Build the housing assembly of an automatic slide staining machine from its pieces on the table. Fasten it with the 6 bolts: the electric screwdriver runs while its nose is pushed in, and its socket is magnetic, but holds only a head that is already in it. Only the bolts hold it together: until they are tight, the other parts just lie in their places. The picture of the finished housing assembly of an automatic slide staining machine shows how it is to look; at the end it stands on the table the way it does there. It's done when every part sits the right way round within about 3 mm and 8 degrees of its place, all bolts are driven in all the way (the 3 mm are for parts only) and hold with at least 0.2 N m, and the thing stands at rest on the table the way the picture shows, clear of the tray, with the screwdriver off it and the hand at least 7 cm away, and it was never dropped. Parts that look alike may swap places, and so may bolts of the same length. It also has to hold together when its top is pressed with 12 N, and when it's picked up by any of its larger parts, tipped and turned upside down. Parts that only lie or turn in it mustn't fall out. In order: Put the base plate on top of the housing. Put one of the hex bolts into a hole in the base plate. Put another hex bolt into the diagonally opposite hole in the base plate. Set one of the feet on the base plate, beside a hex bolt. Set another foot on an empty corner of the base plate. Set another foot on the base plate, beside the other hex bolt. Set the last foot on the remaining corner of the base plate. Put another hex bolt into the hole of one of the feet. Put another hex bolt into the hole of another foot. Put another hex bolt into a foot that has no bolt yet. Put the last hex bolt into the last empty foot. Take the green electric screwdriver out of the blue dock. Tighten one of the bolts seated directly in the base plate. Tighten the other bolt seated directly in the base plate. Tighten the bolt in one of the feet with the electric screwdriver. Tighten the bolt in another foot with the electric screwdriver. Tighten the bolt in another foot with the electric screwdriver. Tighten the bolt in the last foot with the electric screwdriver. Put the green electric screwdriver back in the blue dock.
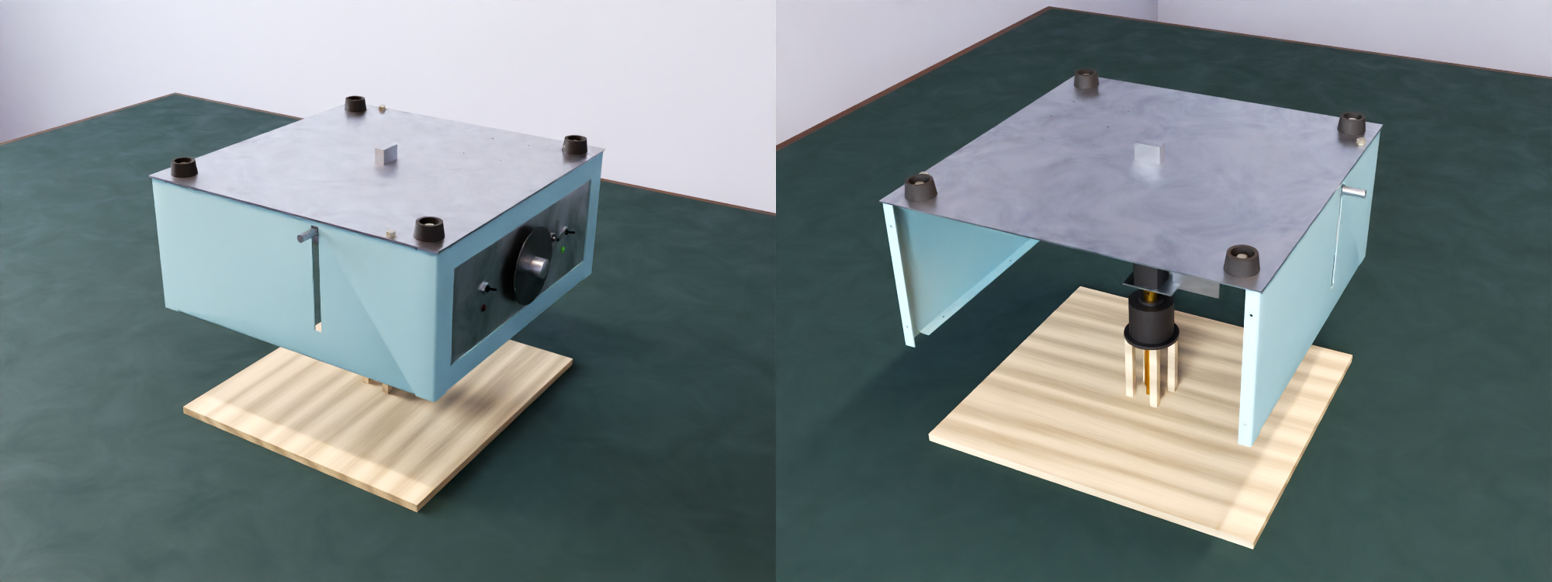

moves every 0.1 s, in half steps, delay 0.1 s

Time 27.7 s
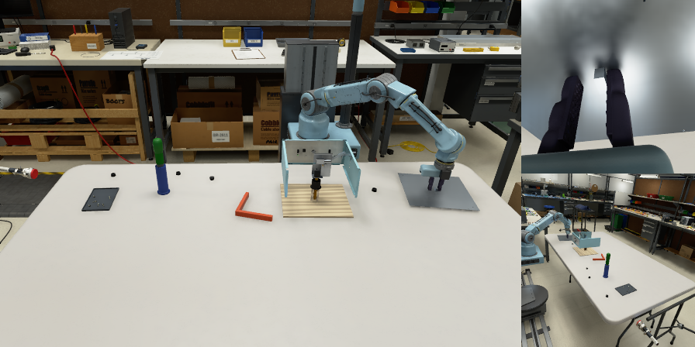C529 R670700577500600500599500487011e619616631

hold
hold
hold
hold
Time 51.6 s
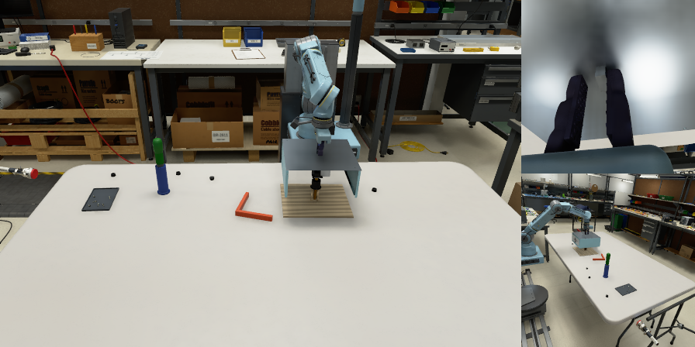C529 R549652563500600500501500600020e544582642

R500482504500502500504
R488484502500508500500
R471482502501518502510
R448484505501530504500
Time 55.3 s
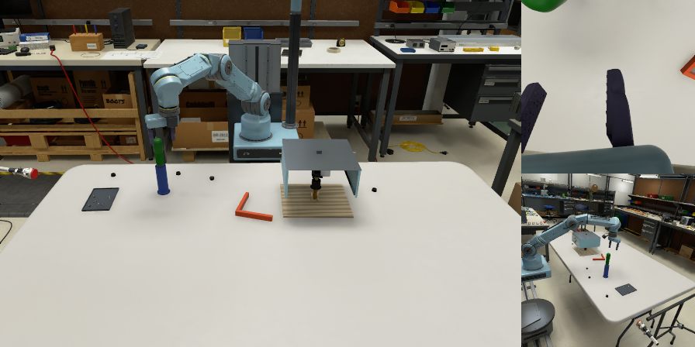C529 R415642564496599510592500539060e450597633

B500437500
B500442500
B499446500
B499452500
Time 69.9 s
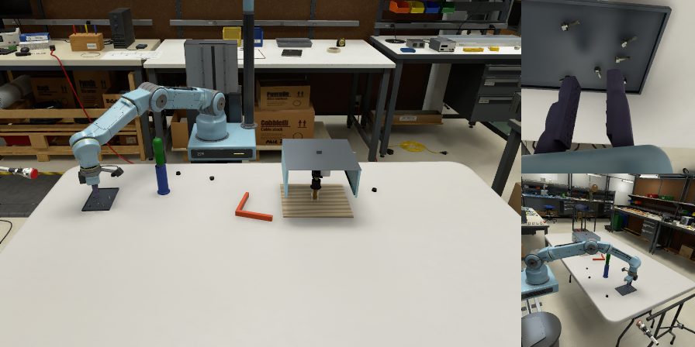C529 R351695555501600500535500406026e394623621

R497508503500502500500
R498510505
R498508505500502500492
R498508505
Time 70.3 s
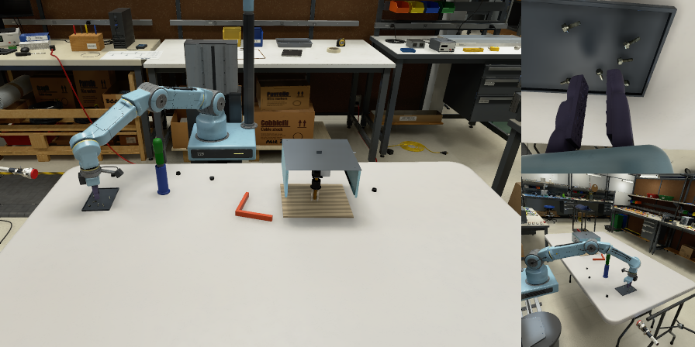C529 R351696556500600500534500406015e394623621

R496510506
R497510503
R498510501
R500510500
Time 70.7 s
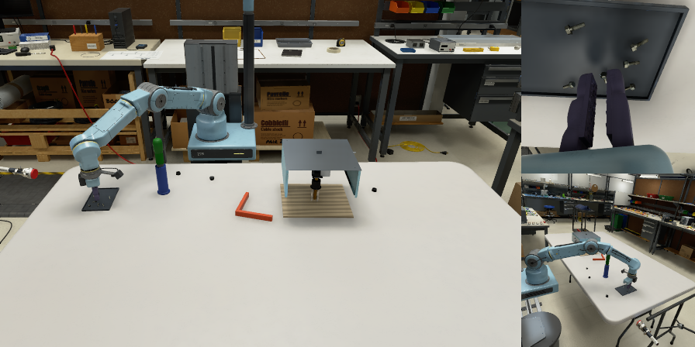C529 R350698556501600500534500406011e393624621

R500510500
R502508499
R500506500
R500506500
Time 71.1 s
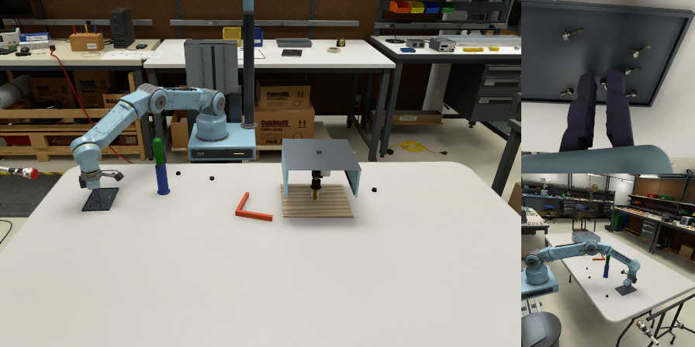C529 R350700556501600500534500406011e393625621

R498506501
R500506500
R500504500
R500504500
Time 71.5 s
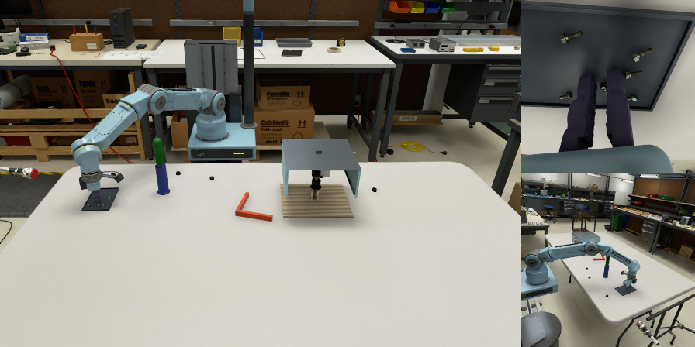C529 R350702556501600500534500406011e393625621

R500506500
R500500500
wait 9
R498500501
hold
hold
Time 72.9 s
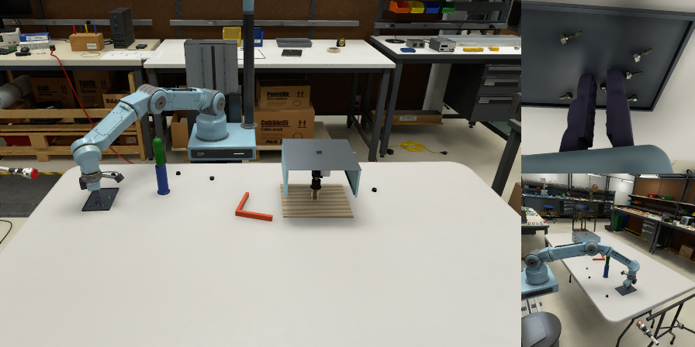C529 R350702556501600500534500406011e393625621

R500500500501500502489
hold
hold
hold
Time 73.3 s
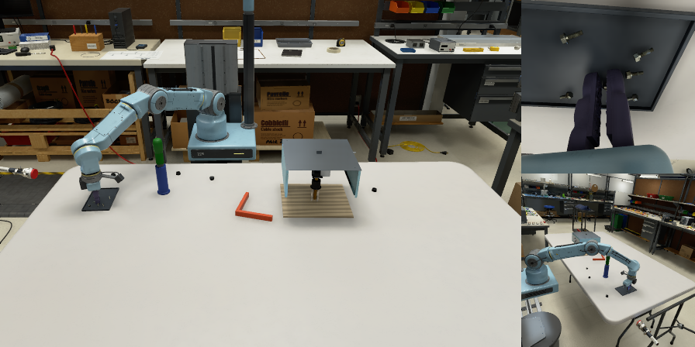C529 R350702556500600500534501406006e393625621

hold
hold
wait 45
R500490500
R500480500
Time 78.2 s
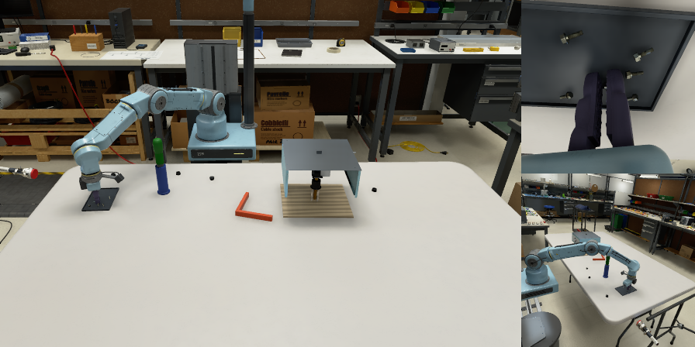C529 R350701556500600501534501406006e393625621

R500478500
R502484499499500498500
R511476500500502496500
R523460500502504495500
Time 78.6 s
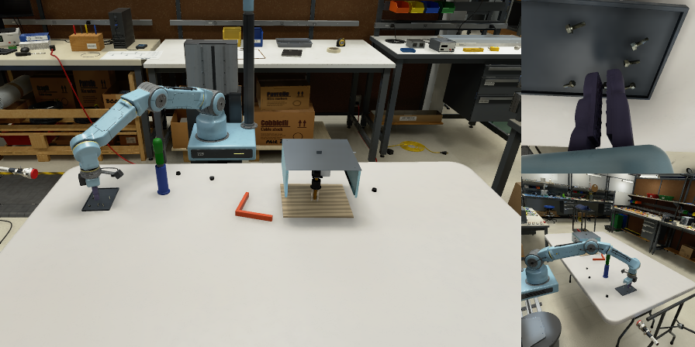C529 R351696557501600500533500406006e394622622

R544446498503506492500
R561438496504510488500
R567434496504512483500
R568430493504510483500
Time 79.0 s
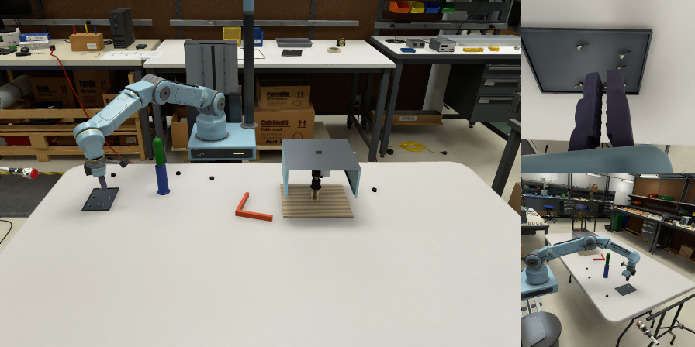C529 R363683556510599503526500404006e399614623

R570430493504510483500
R572428492504512483500
R571430494504512483500
R573426496504510481500
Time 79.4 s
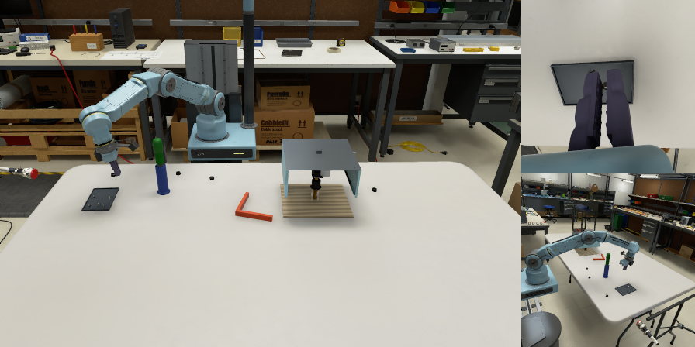C529 R379667554522597504518500402006e405607624

R572428498504510481500
R574430497504510481500
R578436496502512482500
R584442496502512482500
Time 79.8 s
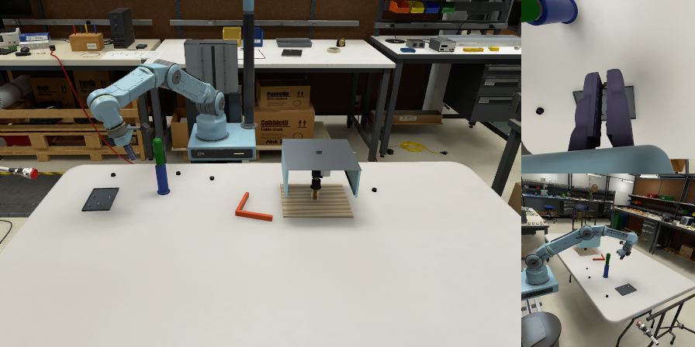C529 R395652554535594503510500400006e410600626

R588454496502512482500
R590464494502512482500
R591474491500510483500
R595484490500510483500
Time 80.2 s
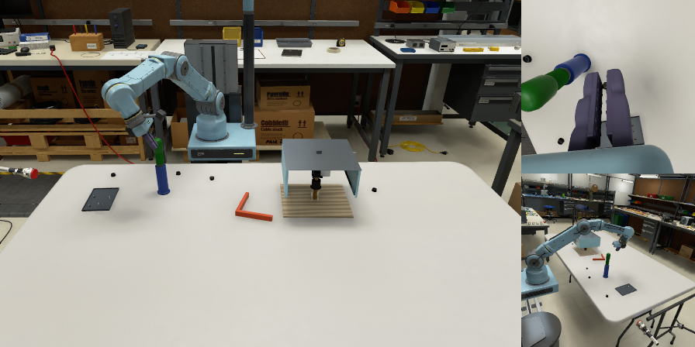C529 R415643552547588501501500400006e418594628

R597492491500512483500
R599496490500512483500
R598496493497512482500
R599496495497510482500
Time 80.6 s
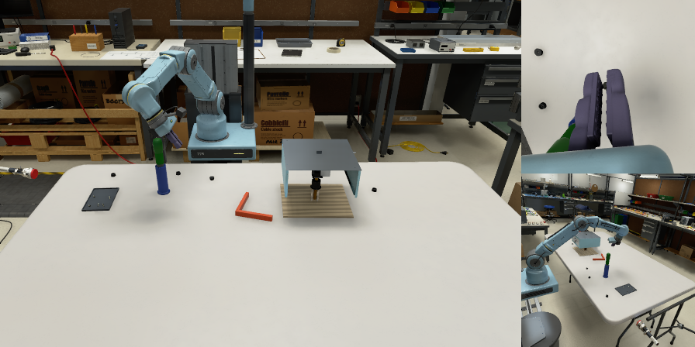C529 R437642550558581495492500400006e426589631

R597496497498510484500
R597498495498512484500
R595498496498512484500
R593498497498512484500
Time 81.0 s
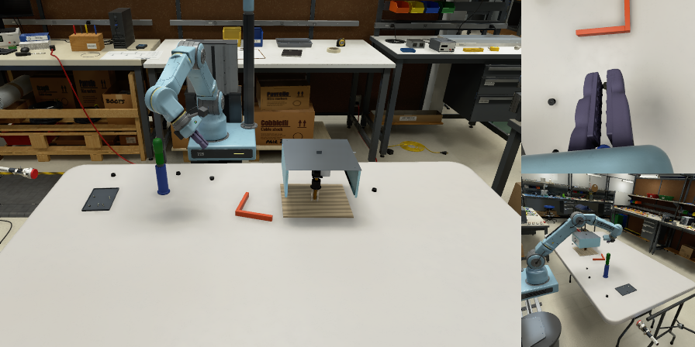C529 R458642549568573489483500401006e434585633

R592498495496510484500
R592494495496510484500
R597496495496512484500
R595498496495512482500
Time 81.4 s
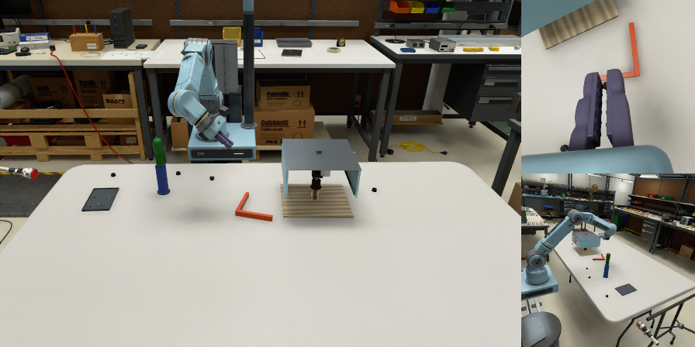C529 R479641548575564481475501403006e442583635

R595498498495510482500
R599498496494510485500
R599498496494512485500
R597498495494512483500
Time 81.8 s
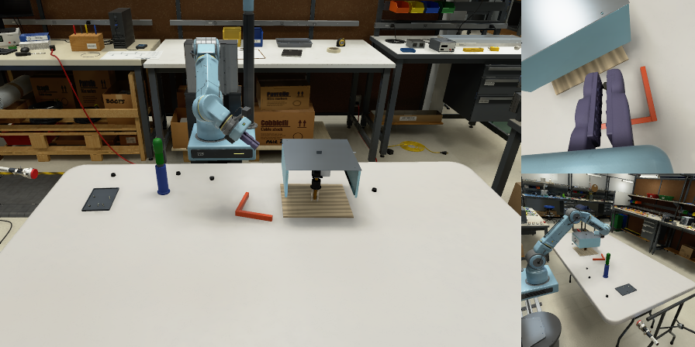C529 R501641547580554473467501406006e449583636

R590500494494512485500
R584500496495510487500
R565500497494508489500
R546500497495506491500
